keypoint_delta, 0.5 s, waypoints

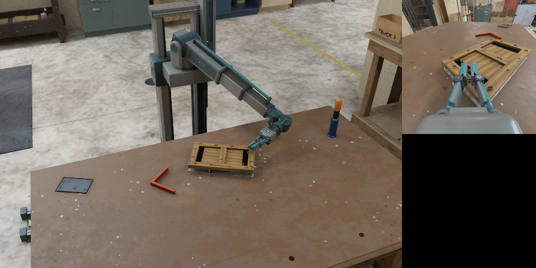R 231 1125 1533, -76 16 -63, -64 -2 77, 6. Base. Camera 1209, -1 56 83, 100 2 0

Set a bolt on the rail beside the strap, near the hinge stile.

R502513502499500503504500496 B500500500
